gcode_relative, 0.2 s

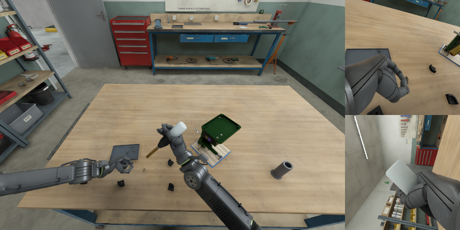R 453 36 297, 15 75 64, 99 -7 -14, 0, tips 15 45 98, 18 47 105, 4 35 100, -11 45 105, -24 55 92. L 409 183 69, -14 -79 -60, -96 -4 28, 0, tips 16 -34 90, 16 -45 91, 6 -38 54, -9 -36 48, -19 -35 44. Base. Camera 135 2 669, 72 0 -69, 0 -100 0

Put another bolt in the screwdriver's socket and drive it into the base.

T1 M100 (ring) 0.5 -2.7 -1.0
T2 G91 G1 X-1.1 Y-3.8 Z4.3 A-4.3 B-0.2 C-2.1 S0.0
